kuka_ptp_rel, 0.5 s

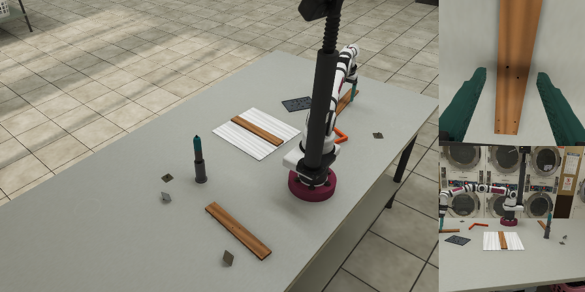R joints 72 74 34 -23 76 -8, 181 -576 42, 2 -13 -99, 100 9 0, 62. Camera -442 906 975, 55 -55 -62, -73 -68 -5

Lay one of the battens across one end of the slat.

PTP_REL {A1 0.23, A2 0.91, A3 -1.74, A4 -0.33, A5 0.90, A6 -0.22}
